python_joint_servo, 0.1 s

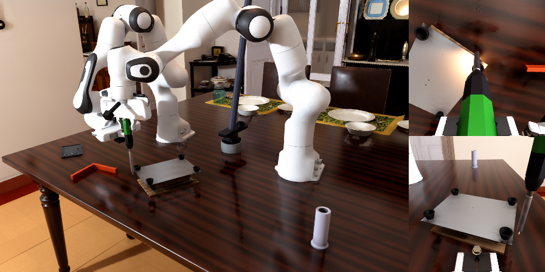R joints 6 17 -18 150 81 91 13, 420 -238 155, 4 99 -10, 100 -4 0, 2. L joints 34 23 13 100 -7 57 63, 518 -107 245, 1 1 -100, 23 -97 -1, 28. Camera 1250 854 632, -73 -59 -35, -63 78 -2
right.servo_j([0.100, 0.299, -0.312, 2.612, 1.410, 1.596, 0.229])
right.gripper.move(0.002)
left.servo_j([0.601, 0.408, 0.224, 1.748, -0.120, 0.995, 1.100])
left.gripper.move(0.028)

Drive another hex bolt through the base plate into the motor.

right.gripper.move(0.000)
left.servo_j([0.605, 0.415, 0.224, 1.766, -0.123, 0.966, 1.108])
left.gripper.move(0.000)
